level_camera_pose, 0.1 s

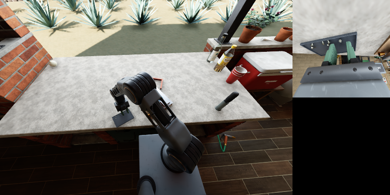R -166 685 357, 17 94 -30, 87 0 49, 29. Base. Head -4 54. Camera 716, 0 81 59, 100 0 0
R458671339517594470587500549029 B500500500 E500500

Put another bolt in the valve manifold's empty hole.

R458672339516594470587500548012 E499500
